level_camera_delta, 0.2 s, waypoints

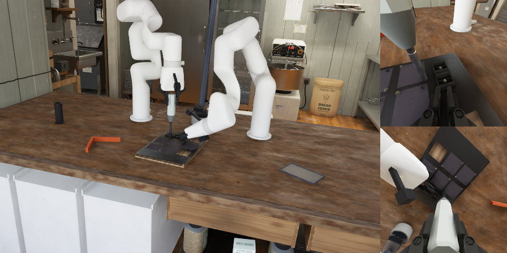R -64 391 1393, 1 100 0, -96 1 -29, 34. L 5 562 1394, -66 54 52, 62 0 78, 12. Camera 604, 2 35 94, 100 -5 0

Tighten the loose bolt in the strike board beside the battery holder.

R499505500499500500466 L500504501500500499500
